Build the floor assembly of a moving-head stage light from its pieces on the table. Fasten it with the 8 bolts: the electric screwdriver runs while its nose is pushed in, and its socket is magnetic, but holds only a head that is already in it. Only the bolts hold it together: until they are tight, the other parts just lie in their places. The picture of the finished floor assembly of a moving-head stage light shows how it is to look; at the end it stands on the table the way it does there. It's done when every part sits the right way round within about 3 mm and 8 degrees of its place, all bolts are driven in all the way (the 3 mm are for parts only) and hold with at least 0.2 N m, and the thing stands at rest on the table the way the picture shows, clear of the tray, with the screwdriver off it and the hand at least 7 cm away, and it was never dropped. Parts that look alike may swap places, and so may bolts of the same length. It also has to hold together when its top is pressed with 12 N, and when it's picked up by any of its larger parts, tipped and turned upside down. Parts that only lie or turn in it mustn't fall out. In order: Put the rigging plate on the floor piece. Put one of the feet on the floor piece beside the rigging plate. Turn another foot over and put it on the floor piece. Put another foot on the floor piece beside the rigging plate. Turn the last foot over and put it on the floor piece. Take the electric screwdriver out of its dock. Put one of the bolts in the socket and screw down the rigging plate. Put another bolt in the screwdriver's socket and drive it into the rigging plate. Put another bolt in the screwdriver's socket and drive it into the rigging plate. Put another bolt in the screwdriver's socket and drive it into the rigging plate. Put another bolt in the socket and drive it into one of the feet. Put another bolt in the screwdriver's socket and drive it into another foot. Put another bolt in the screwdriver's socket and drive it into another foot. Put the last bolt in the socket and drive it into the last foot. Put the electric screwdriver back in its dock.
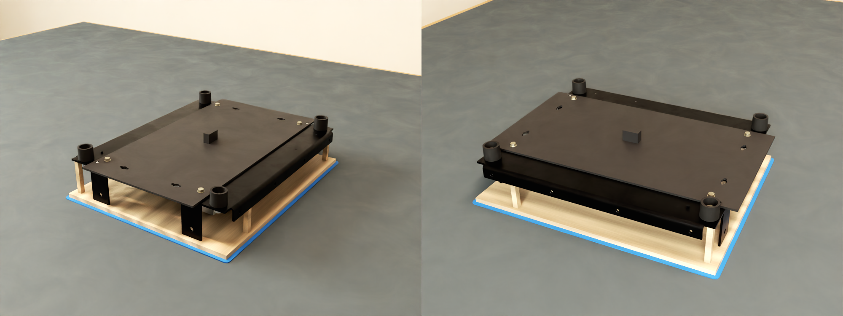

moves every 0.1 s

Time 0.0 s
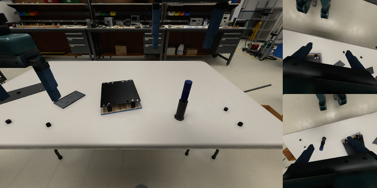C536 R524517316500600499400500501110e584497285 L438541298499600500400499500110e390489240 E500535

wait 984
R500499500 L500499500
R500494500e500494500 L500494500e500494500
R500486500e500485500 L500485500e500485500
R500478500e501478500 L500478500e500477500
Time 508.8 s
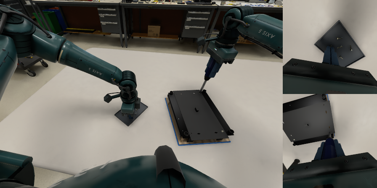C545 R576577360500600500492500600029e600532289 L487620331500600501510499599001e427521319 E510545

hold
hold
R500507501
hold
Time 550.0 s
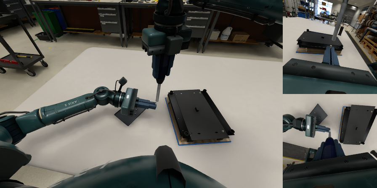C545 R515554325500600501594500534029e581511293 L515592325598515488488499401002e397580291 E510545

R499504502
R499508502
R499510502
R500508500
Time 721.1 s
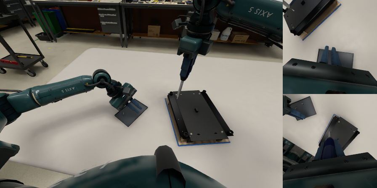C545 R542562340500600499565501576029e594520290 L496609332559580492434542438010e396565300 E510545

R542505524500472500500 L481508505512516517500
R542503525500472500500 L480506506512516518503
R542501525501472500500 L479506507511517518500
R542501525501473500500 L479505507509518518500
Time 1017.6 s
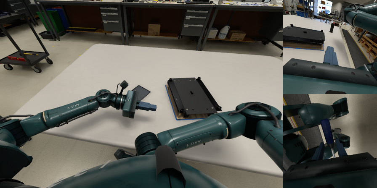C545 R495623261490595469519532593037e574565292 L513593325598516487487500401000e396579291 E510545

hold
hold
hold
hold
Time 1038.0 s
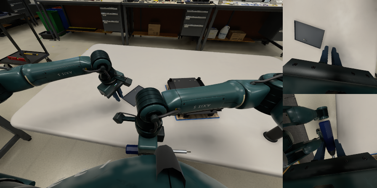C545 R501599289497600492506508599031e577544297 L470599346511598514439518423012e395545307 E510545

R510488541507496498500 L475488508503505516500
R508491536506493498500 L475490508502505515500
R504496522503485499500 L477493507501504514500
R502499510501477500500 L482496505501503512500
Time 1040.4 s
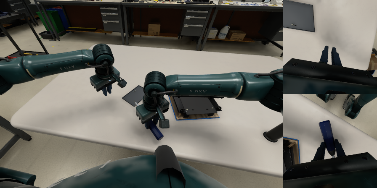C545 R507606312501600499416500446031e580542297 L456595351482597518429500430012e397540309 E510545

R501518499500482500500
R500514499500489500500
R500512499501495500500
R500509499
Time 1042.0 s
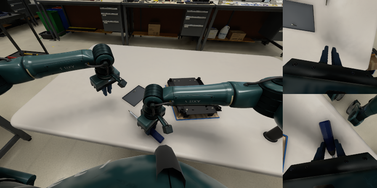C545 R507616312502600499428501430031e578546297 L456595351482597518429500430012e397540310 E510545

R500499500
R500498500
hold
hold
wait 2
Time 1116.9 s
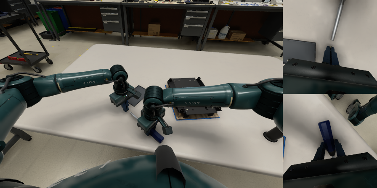C545 R506617312501600500428500430031e578547296 L477619342504600495428499430002e407555313 E510545

L494486505501498501500
L489481506501497501500
R501500500 L483478505501496502500
R502500498 L479478503501496502500
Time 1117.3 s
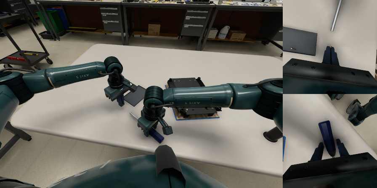C545 R507618312501600500428500430043e578547296 L471609345502600497432499426002e404551312 E510545

R503501497 L477479501501496501500
R504503497499500500500 L476479500501495501500
R504503496 L476479499501495502500
R504502496 L477479499501496502500
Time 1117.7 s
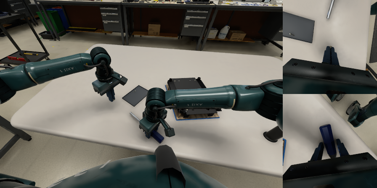C545 R508619310501600499428500430043e580548296 L460600345501600499438500422002e396546308 E510545

R503502496 L477480499501496502500
L476480498501496502500
L476480497501496501500
L477479498502495501500
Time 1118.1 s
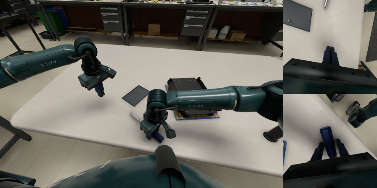C545 R509619309501600499428500430043e581548295 L450591344499600501443500418002e389542303 E510545

L479479500502496501500
L483485500501497501500
L489490499500498501500
L494495499500499501500
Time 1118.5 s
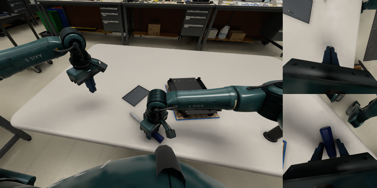C545 R509619309501600499428500430043e581548295 L443585344497600503446501416002e385539299 E510545

hold
hold
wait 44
R500500500500500500460
R500500500500500500460
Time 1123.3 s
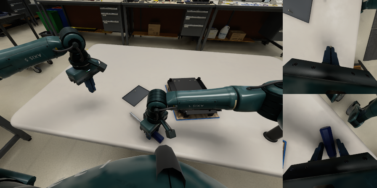C545 R509619309501600499428500430042e581548295 L443585344497600503446501416002e384539299 E510545

R500500500500500500460
R500500500500500500467
hold
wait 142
R501497500
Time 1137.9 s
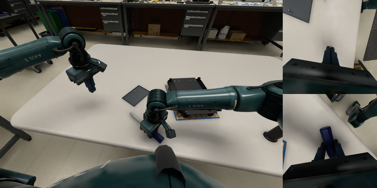C545 R509619309501600499428500430029e581548295 L443585344497600503446501416002e384539299 E510545

R501490499
R500482499
R499476500
R498472501
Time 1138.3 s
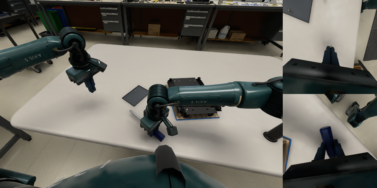C545 R509612309501600499428500430029e582544296 L443585344497600503446501416002e384539299 E510545

R499466500
R500463500
R502462501
R502463501
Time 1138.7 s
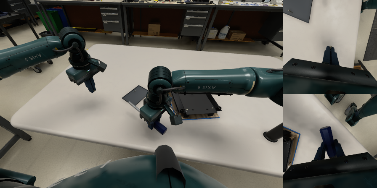C545 R509597309501600499428500430029e583536296 L443585344497600503446501416002e384539299 E510545

R501464500
R500468500
R500476500
R499485500
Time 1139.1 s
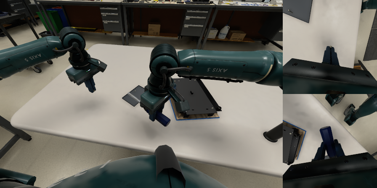C545 R509584309501600499428500430029e583529296 L443585344497600503446501416002e384539299 E510545

R499492500
hold
hold
hold
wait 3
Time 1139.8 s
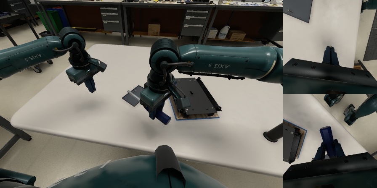C545 R509581309501600499428500430029e583528295 L443585344497600503446501416002e384539299 E510545

B500497500
B500493500
B500489500
B500485500
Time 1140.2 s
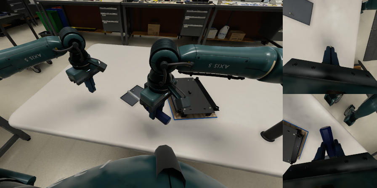C545 R512584311501600499429500429029e586531298 L445588345497600503447501415002e387542299 E510545

B500482500
B500478500
B500475500
B500473500
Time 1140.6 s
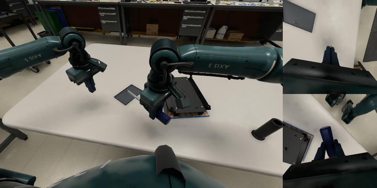C545 R514587308501600499429500430029e586534296 L447590342497600503447501415002e388545296 E510545

B500471500
B500468500
B500466499
B500465499
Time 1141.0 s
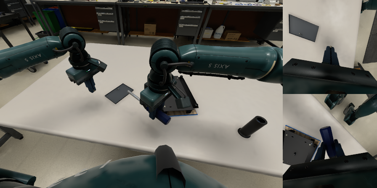C545 R513584310501600499429500430029e585531298 L446588344497600503447501415002e386542298 E510545

B500464500
B500462500
B500462500
B500462500
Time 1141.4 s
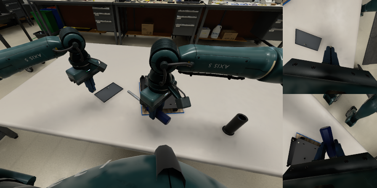C545 R512589311501600499429500429029e584536298 L446593344497600503448501415002e385547299 E510545

B500462500
B499464500
B499465500
B500466500
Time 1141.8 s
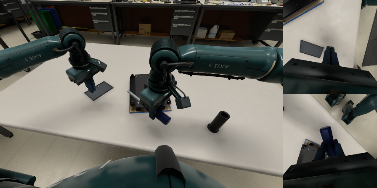C544 R515586310501600499429500429029e587533297 L448589343497600503448501415002e388543297 E510545

B500468500
B500470499
B500473499
B500476500
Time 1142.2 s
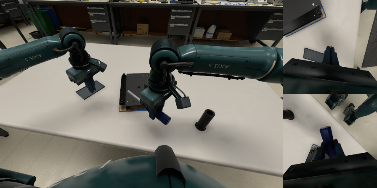C545 R514586310501600499429500430029e586533297 L448590344497600503447501415002e388544298 E510545

B500479500
B500482500
B500485500
B500489500
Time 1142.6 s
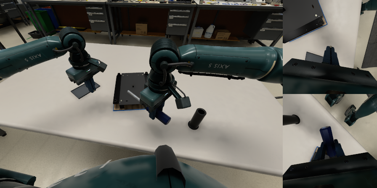C545 R512590309501600499429500429029e585537297 L446593342497600503448501415002e387547296 E510545

B500493500
hold
hold
hold
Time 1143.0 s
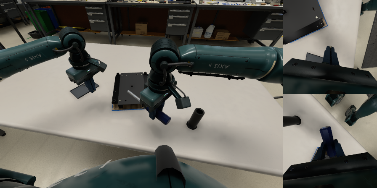C544 R514585309501600499430500429029e588532297 L447589342497600503448501414002e389543296 E510545

hold
hold
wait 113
R499497501501503502500
R498493502501507504500
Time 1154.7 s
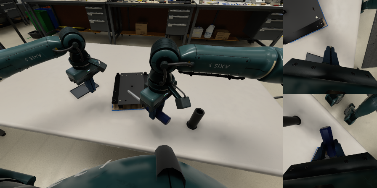C544 R514585309500600499429499430029e588532297 L447589342497600503448501414002e389543296 E510545

R499491503501514508500
R501491505501520512500
R503492506501523515500
R504493506500524516500
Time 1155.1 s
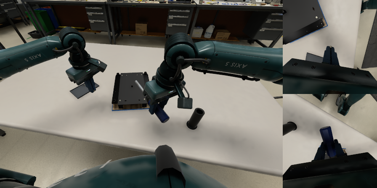C544 R514581312483599503413487452029e596534293 L447589342497600503448501414002e389543296 E510545

R505494505498524516500
R505495506496524517500
R505494506495524517500
R506492506494523517500
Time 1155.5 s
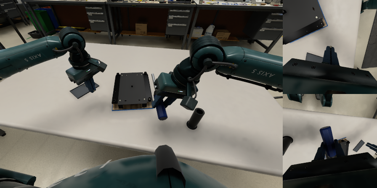C544 R516579314461592508408462488029e608540286 L447589342497600503448501414002e389543295 E510545

R507491506493522517500
R508492505492521518500
R508491504490521519500
R509490504489520519500
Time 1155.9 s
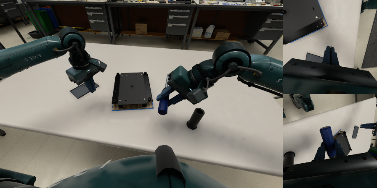C544 R519575317441579513424439524029e618546276 L447588342497600503448501414002e389543295 E510545

R510490505488519519500e518507476
R510489505487518519500
R512486504486517519500
R515485503485516520500
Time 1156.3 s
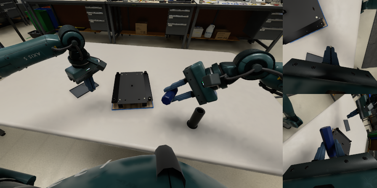C544 R524567320425563520457430557029e624547263 L448586345497600503446501416002e389541300 E510545

R517485502484514520500
R518484503483513520500
R519484504483512520500
R521485503482511520500
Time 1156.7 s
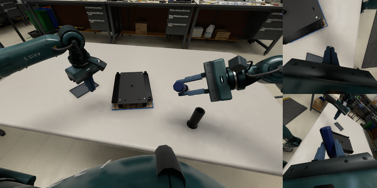C544 R532561321413543524492439579029e628550252 L448586345497600503446501416002e389541301 E510545

R524485503481510521500
R526484504481508521500
R529484502481506521500
R533483501480505521500e505498479
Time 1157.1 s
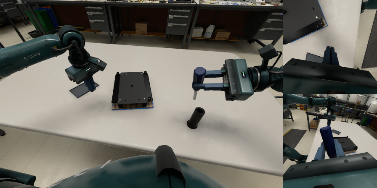C544 R544554323406520526519467593029e631552242 L448586345497600503446501416002e389541301 E510545

R535486501481504520500
R535491501482502519500
R524501501487501514500
R509508501494500507500
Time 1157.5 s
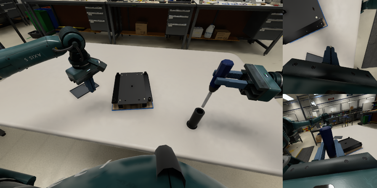C544 R558552323404501528528498596029e632553235 L448587345497600503446501416002e389541300 E510545

R500508500
R499504500499500501500
hold
hold
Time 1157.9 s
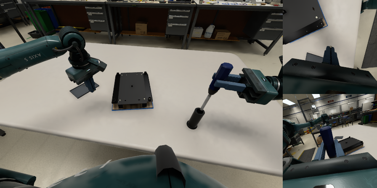C544 R559554323404499528528501596029e632554235 L448587345497600503446501416002e389541300 E510545

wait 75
R500500500
R499505500
R499511500
R500515500
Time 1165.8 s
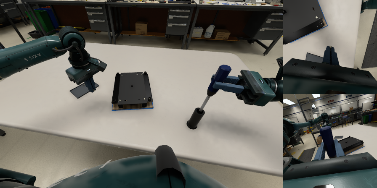C544 R558556323404499528528500596029e632555235 L448587345497600503446501416002e389541300 E510545

R501516501
R500517500
R500517500
R500518500
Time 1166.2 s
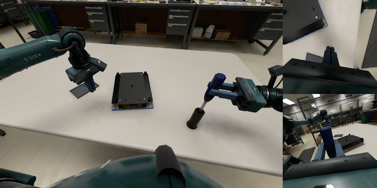C544 R559564323404499528528501596029e631557235 L448587345497600503446501416002e389541300 E510545

R499518501
R498517501
R498517501
R499515500
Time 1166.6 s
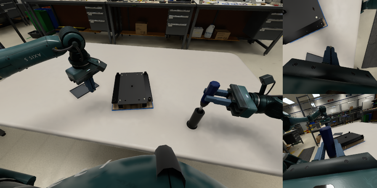C544 R558571324404499528528501596029e630561236 L448587345497600503446501416002e389541300 E510545

R500512499
R501506500
hold
hold
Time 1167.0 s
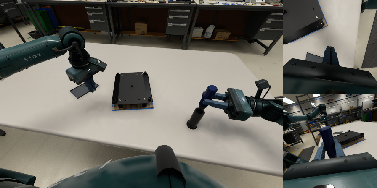C544 R558576324404499528528501596029e629562237 L448587345497600503446501416002e389541300 E510545

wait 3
R500500499
R500502500
R500504500
R499506500
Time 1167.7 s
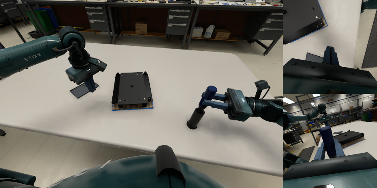C544 R558577324404499528528501596029e629563237 L448587345497600503446501416002e389541301 E510545

R499506500
R500505500
R500505501
R500505501e499499503
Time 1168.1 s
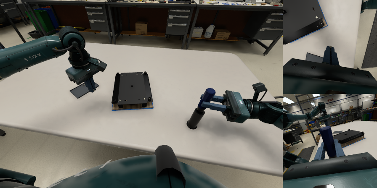C544 R558579324404499528528501596029e629564237 L448587345497600503446501416002e389541300 E510545

R499505500
R500505499
R500500500 L500500500
hold
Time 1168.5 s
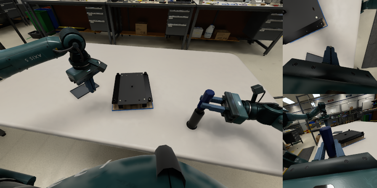C544 R558582324403498525525500597029e631565240 L447589342497600503448501414002e389543296 E510545

hold
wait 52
R500500501
R501501500
R501500499
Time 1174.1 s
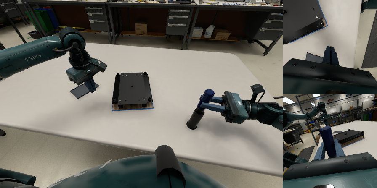C544 R558582324403499525525501597029e631565240 L447588342497600503448501414002e389543296 E510545

hold
R500501499
R499499499
R499499499
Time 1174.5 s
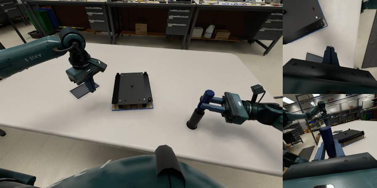C544 R558582324403499525525501597029e631565239 L447588342497600503448501414002e389543296 E510545

R500500500
hold
R500501500
R500501500
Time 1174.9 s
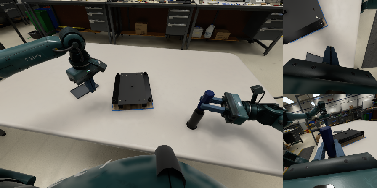C544 R558583324403499525525501597029e631565239 L447588342497600503448501414002e389543296 E510545

R500501500
hold
R500501500500500499500
R500501500
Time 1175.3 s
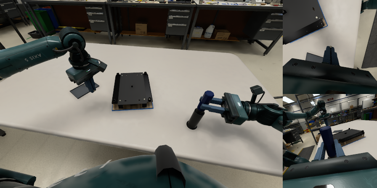C544 R558583324403500525525500597029e631565239 L447588342497600503448501414002e389543296 E510545

R500501500
R500501500
R500501500
R500501501499500500500
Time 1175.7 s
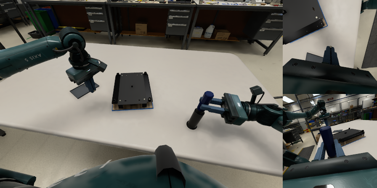C544 R558584323403500525525501597029e631566239 L447588342497600503448501414002e389543296 E510545

R500502501
R500502500
R500502500500500500500
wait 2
R500501500
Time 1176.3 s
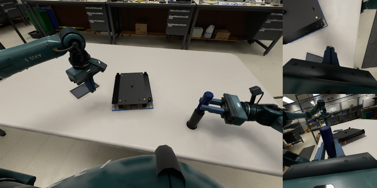C544 R558584323403500524524502597029e631566240 L447588342497600503448501414002e389543296 E510545

R500500500499500499500
R500500500500500500500
hold
hold
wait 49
